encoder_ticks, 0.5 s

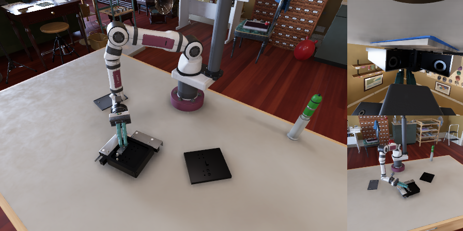R joints 36 68 108 62 98 -26, 422 -9 63, 61 78 -14, -78 62 0, 6. Camera 693 424 652, -59 -43 -68, -60 80 1
2455,2819,3282,2754,3165,1756,6

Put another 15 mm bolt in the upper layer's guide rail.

2455,2827,3275,2754,3165,1753,21
